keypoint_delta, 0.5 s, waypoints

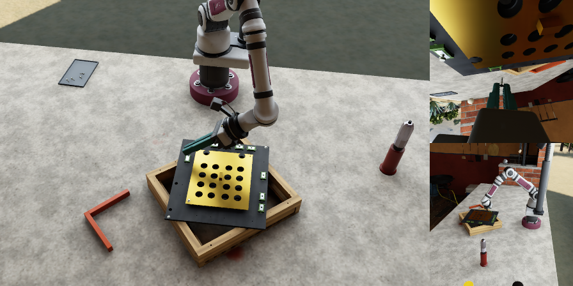R -70 847 763, -80 60 5, -22 -21 -95, 6. Camera 966, 0 73 68, 100 0 0

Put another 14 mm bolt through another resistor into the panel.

R622516570478452395504459407
